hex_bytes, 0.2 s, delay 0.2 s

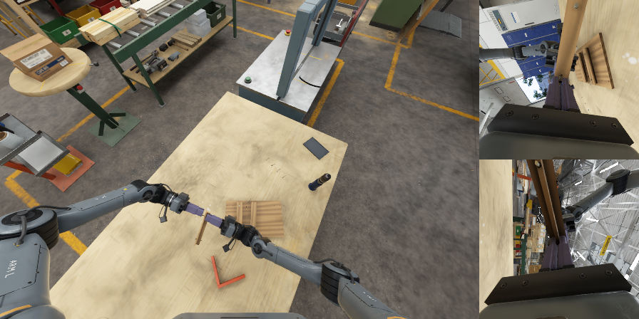R -140 762 79, -89 -27 37, 7 -89 -46, 5. L -174 745 101, 91 24 -34, -6 89 46, 6. Base. Head 0 64. Camera 929, 0 90 44, 100 0 0

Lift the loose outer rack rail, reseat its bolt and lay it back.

800800800800800800FFF800800800800800800C63800800800800800
